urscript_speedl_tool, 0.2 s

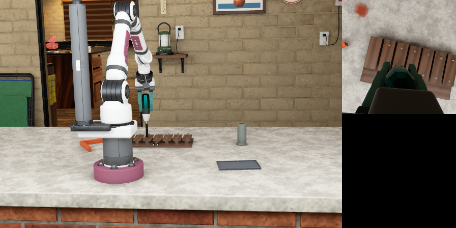R -116 329 1935, -1 93 37, 100 -1 4, 33. Camera 487, 0 18 98, 100 2 0

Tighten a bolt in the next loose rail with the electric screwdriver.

speedl(in_tool([-0.005, 0.000, 0.005, 0.00, 0.00, 0.00]), a=5)
rq_move(255)
